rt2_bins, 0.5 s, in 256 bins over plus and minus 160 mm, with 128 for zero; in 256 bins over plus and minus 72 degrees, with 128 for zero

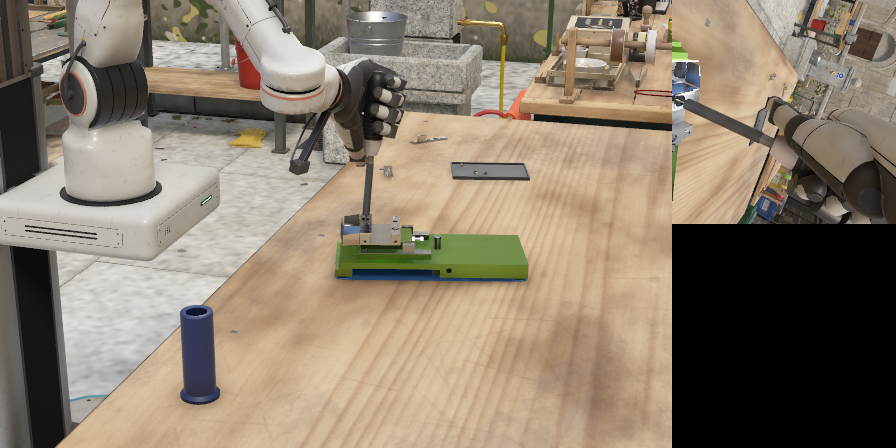R 590 18 956, 80 47 -37, -53 84 -9, 0, tips 94 135 113, 31 49 92, 8 50 78, -17 49 74, -40 56 85. Base. Camera 948 -1615 1415, -27 90 -34, 96 29 0

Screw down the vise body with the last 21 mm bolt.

0 125 115 131 139 125 127 255 128 128 128 128 128 128 128 128 128 128 128 128 128 128 128 128 128 128
